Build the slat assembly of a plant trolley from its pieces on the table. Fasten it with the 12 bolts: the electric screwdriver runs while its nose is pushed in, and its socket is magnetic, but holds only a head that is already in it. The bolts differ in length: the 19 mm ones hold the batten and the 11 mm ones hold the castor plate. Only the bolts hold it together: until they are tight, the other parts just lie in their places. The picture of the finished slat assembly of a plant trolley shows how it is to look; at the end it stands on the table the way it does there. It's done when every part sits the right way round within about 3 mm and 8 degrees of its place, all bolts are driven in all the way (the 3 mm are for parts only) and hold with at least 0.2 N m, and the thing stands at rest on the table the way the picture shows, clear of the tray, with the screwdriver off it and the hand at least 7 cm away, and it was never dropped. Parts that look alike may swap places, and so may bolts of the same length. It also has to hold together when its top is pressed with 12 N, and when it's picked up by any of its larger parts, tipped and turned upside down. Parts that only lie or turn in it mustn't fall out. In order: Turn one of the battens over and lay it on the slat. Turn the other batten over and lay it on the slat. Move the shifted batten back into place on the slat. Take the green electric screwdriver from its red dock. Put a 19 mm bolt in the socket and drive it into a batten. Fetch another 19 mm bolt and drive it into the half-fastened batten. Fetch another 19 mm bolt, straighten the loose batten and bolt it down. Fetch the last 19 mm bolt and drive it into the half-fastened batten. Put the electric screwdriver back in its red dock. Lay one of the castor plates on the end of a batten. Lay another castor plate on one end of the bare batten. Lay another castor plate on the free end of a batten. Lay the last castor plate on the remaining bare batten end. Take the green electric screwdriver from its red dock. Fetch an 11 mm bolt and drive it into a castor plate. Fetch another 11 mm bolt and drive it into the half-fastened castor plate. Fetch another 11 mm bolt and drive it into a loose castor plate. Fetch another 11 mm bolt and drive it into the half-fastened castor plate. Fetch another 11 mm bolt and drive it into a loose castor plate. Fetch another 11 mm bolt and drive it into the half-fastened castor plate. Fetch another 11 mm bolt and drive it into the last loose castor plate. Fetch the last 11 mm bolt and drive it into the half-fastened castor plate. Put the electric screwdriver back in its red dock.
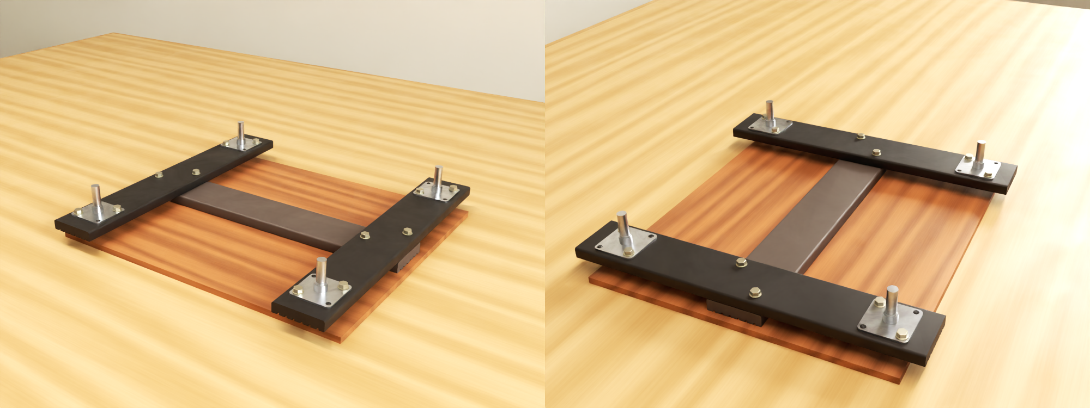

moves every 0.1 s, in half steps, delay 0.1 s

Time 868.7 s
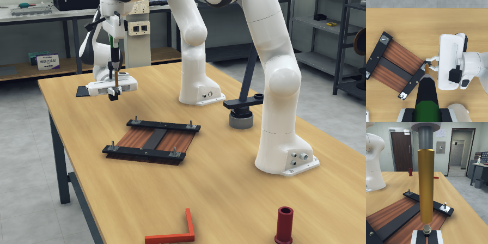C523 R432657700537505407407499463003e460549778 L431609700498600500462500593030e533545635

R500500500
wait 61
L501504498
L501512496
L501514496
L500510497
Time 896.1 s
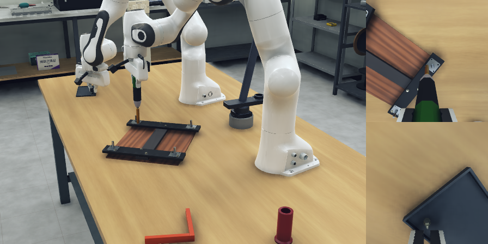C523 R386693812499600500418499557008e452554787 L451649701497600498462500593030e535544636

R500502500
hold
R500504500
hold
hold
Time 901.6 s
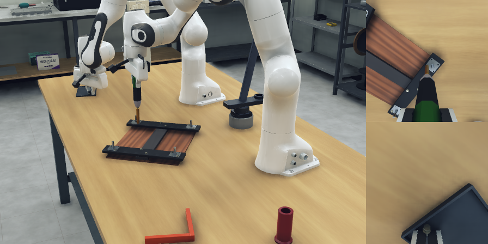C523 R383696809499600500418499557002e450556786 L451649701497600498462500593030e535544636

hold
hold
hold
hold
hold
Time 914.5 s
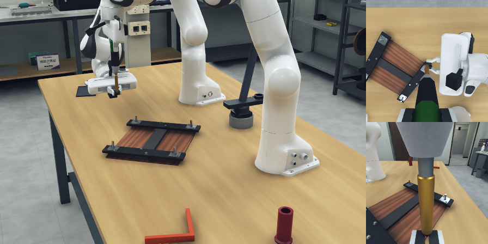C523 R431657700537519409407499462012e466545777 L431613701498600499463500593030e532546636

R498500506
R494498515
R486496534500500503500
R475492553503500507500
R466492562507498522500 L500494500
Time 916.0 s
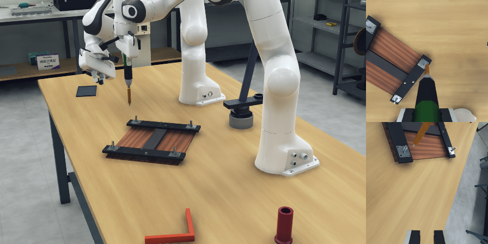C523 R407656733513576436455447428016e484536781 L443631707498600499462500593030e535545637

R454502551540456538500 L508542503
R453504553541454531500 L502522501
R455504554542452527500
R455502554543450523500
R456500549543452515500
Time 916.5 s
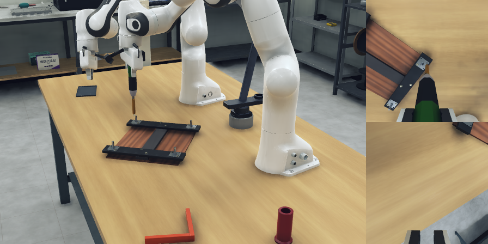C523 R395657748504596472505471404016e483536781 L446641708498600499463500593030e533546638

R462502540535460510500
R474502526524472507500
R487502515515484503500
hold
hold
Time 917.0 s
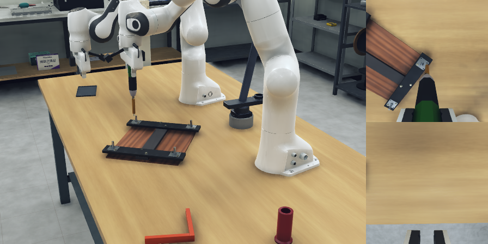C523 R387657757500600500538500407016e479537781 L446641708498600499463500593030e533546638

hold
hold
hold
hold
hold
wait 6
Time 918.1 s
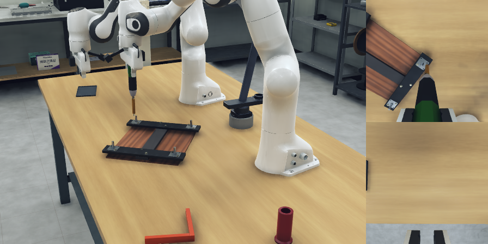C523 R386657757500600500538500407016e479537781 L446641708498600499463500593030e533546638

hold
hold
hold
hold
hold
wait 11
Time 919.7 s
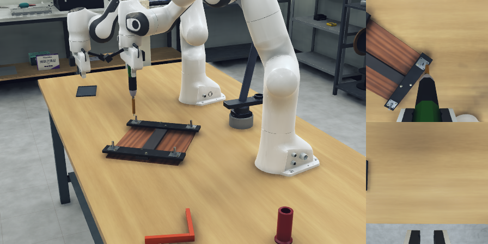C523 R386657757500600500538500407016e479537781 L446641708498600499463500593030e533546638

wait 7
L500500500
L499510502
L500524503
L502524504497500500500
L500510503
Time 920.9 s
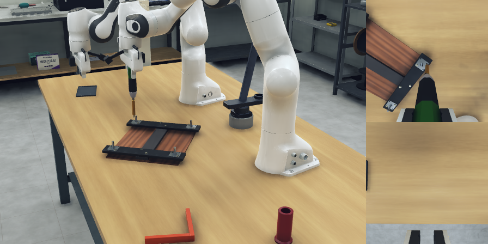C523 R387657757500600500538500407016e479537781 L446643708498600499463500593030e532547638

L500500503
hold
hold
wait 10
L500500500
L500506500
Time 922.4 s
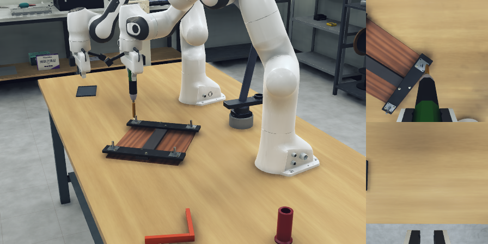C523 R387657757500600500538500407016e479537781 L446645709498600498463501593030e531547639

L500512500
L500512500
L500510500
L500512500
L500514500
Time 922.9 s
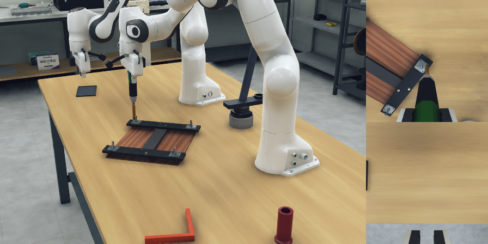C523 R387657757500600500538500407016e479537781 L446648709498600498463501593030e530548639

L500512500
hold
L501512498
hold
hold
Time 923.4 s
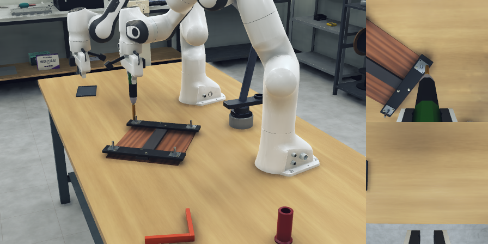C523 R387657757500600500538500407016e479537781 L446648709498600497463501593029e530549640

hold
hold
hold
Le501500508
L500512500
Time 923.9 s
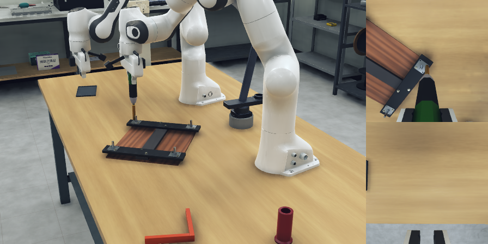C523 R387657757500600500538500407016e479537781 L446648709498600498463501593030e530549639

hold
hold
hold
L501512498
hold
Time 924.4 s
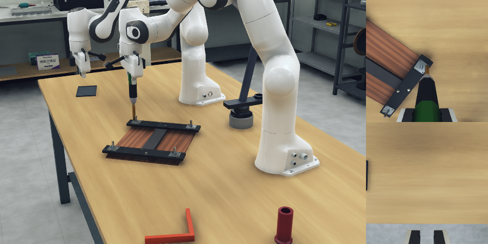C523 R387657757500600500538500407016e479537781 L446649709498600497463502593030e530549641

L501512498
hold
hold
L501512498
hold
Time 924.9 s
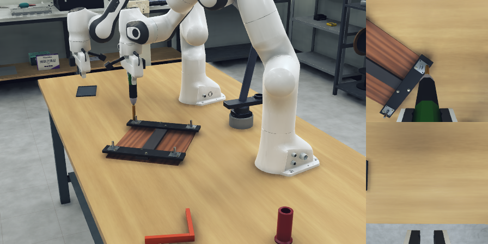C523 R387657757500600500538500407016e479537781 L446649709498600497463502593030e530549641

hold
L501512498
L501514498
hold
hold
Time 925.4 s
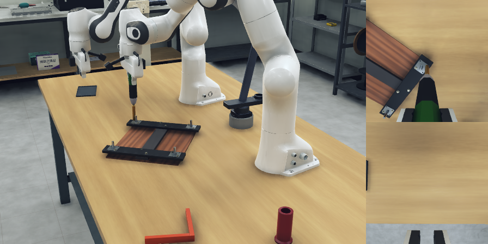C523 R387657757500600500538500407016e479537781 L446649709498600497463502593030e530549641

L501514498
hold
L501516498
hold
hold
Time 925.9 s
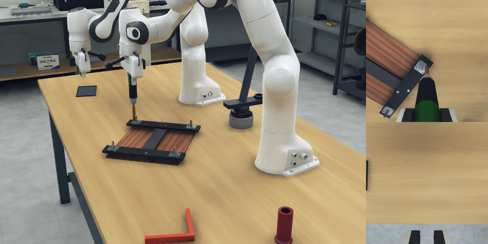C523 R387657757500600500538500407016e479537781 L446649709498600497463502593030e530549641

hold
hold
hold
hold
hold
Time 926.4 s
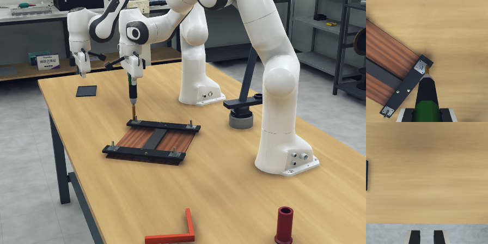C523 R387657757500600500538500407016e479537781 L446649709498600497463502593030e530549641

hold
hold
hold
hold
hold
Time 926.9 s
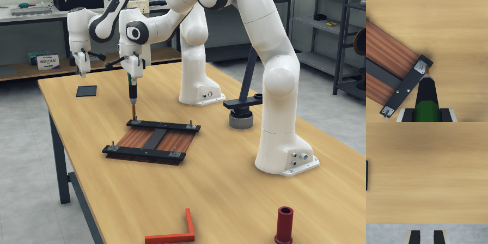C523 R387657757500600500538500407016e479537781 L446649709498600497463502593030e530549641

hold
hold
hold
hold
hold
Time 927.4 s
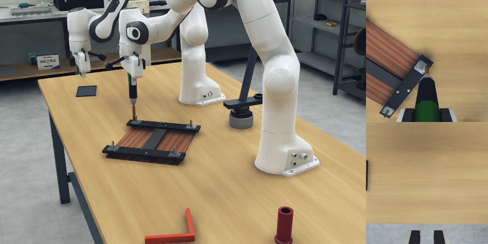C523 R387657757500600500538500407016e479537781 L446649709498600497463502593030e530549641

hold
hold
hold
hold
hold
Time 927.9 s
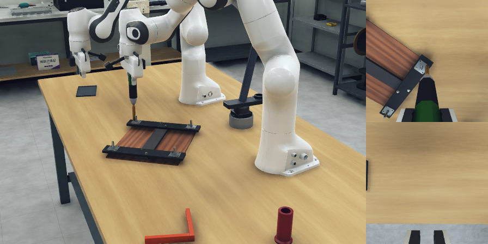C523 R387657757500600500538500407016e479537781 L446649709498600497463502593030e530549641

hold
hold
hold
hold
hold
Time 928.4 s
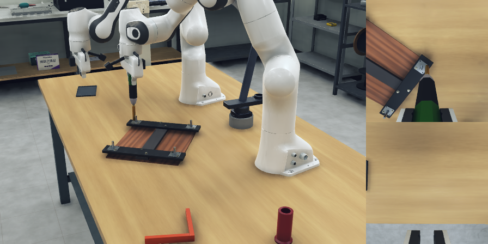C523 R387657757500600500538500407016e479537781 L446649709498600497463502593030e530549641

hold
hold
hold
hold
hold
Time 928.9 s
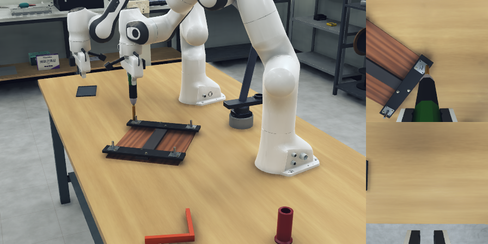C523 R387657757500600500538500407016e479537781 L446649709498600497463502593030e530549641

hold
hold
hold
hold
hold
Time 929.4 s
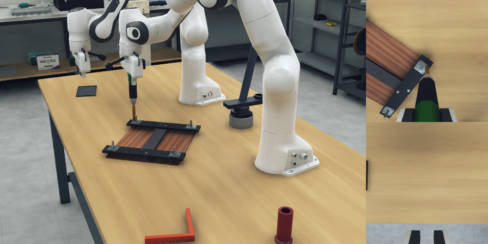C523 R387657757500600500538500407016e479537781 L446649709498600497463502593030e530549641

hold
hold
hold
hold
hold
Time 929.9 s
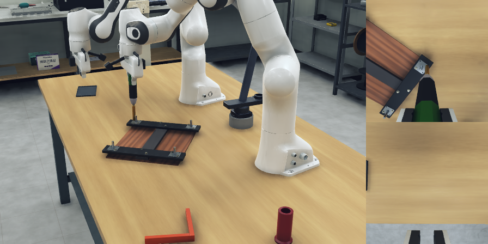C523 R387657757500600500538500407016e479537781 L446649709498600497463502593030e530549641

hold
hold
hold
hold
hold
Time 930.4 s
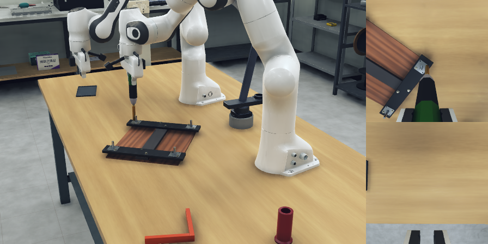C523 R387657757500600500538500407016e479537781 L446649709498600497463502593030e530549641

hold
hold
hold
hold
hold
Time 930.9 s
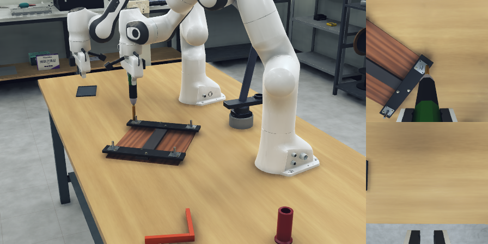C523 R387657757500600500538500407016e479537781 L446649709498600497463502593030e530549641

hold
hold
hold
hold
hold
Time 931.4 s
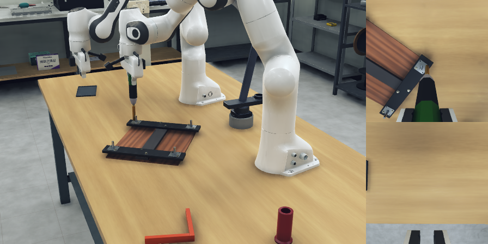C523 R387657757500600500538500407016e479537781 L446649709498600497463502593030e530549641

hold
hold
hold
hold
hold
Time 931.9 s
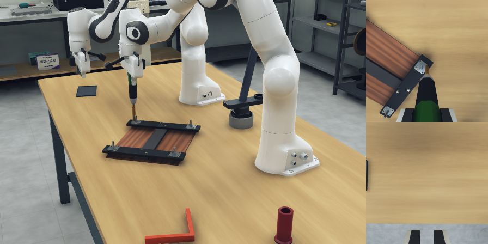C523 R387657757500600500538500407016e479537781 L446649709498600497463502593030e530549641

hold
hold
hold
hold
hold
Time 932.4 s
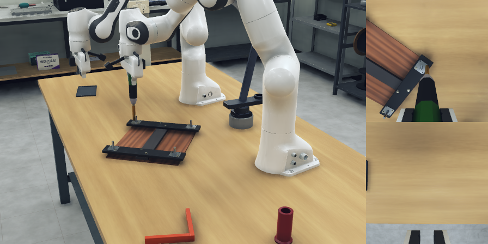C523 R387657757500600500538500407016e479537781 L446649709498600497463502593030e530549641

hold
hold
hold
hold
hold
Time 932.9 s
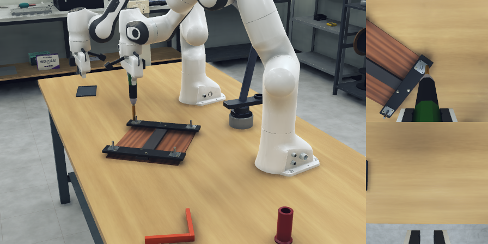C523 R387657757500600500538500407016e479537781 L446649709498600497463502593030e530549641

hold
hold
hold
hold
hold
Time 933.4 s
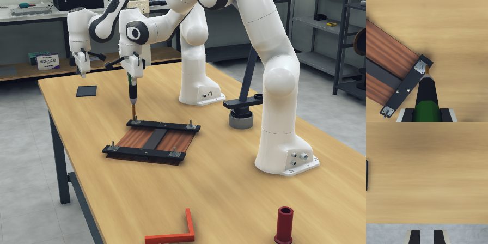C523 R387657757500600500538500407016e479537781 L446649709498600497463502593030e530549641

hold
hold
hold
hold
hold
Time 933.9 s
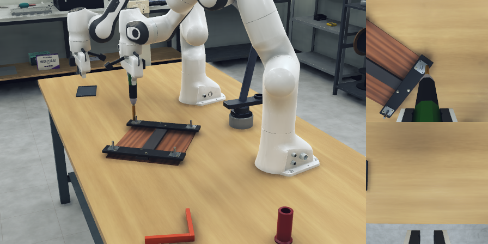C523 R387657757500600500538500407016e479537781 L446649709498600497463502593030e530549641

hold
hold
hold
hold
hold
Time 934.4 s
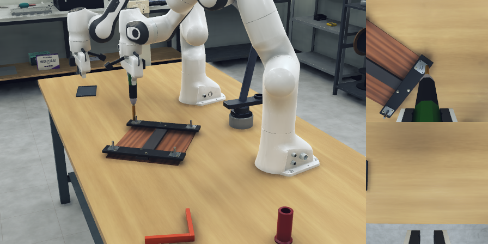C523 R387657757500600500538500407016e479537781 L446649709498600497463502593030e530549641

hold
hold
hold
hold
hold
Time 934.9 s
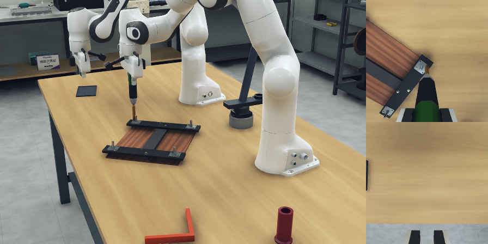C523 R387657757500600500538500407016e479537781 L446649709498600497463502593030e530549641

hold
hold
hold
hold
hold
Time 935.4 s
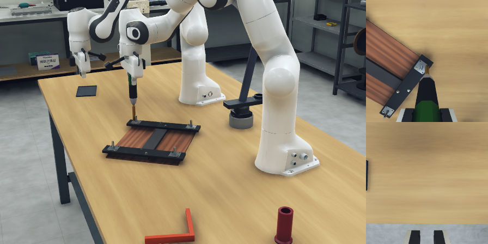C523 R387657757500600500538500407016e479537781 L446649709498600497463502593030e530549641

hold
hold
hold
hold
hold
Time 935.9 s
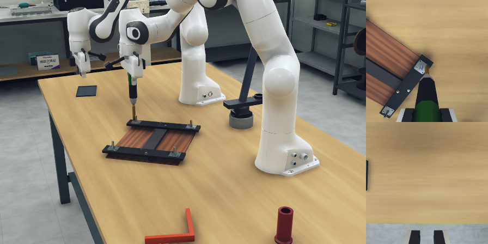C523 R387657757500600500538500407016e479537781 L446649709498600497463502593030e530549641

hold
hold
hold
hold
hold
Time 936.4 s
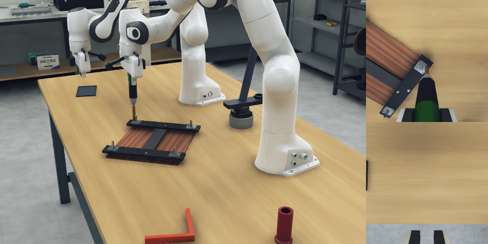C523 R387657757500600500538500407016e479537781 L446649709498600497463502593030e530549641

hold
hold
hold
hold
hold
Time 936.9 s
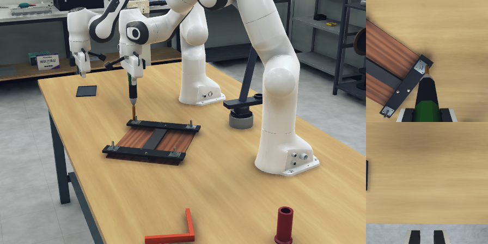C523 R387657757500600500538500407016e479537781 L446649709498600497463502593030e530549641

hold
hold
hold
hold
hold
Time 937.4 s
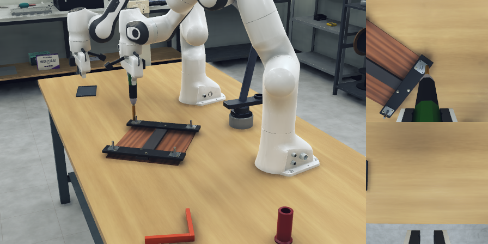C523 R387657757500600500538500407016e479537781 L446649709498600497463502593030e530549641

hold
hold
hold
hold
hold
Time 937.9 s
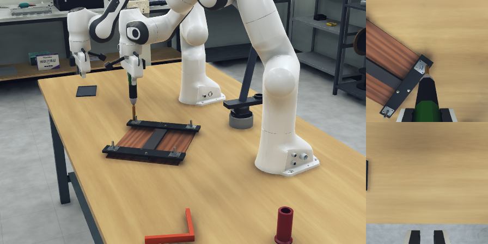C523 R387657757500600500538500407016e479537781 L446649709498600497463502593030e530549641

hold
hold
hold
hold
hold
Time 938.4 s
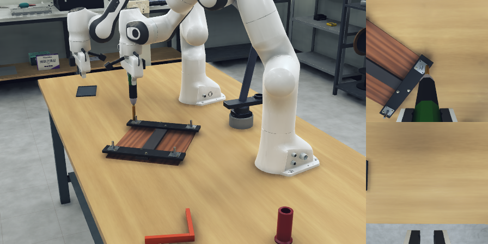C523 R387657757500600500538500407016e479537781 L446649709498600497463502593030e530549641

hold
hold
hold
hold
hold
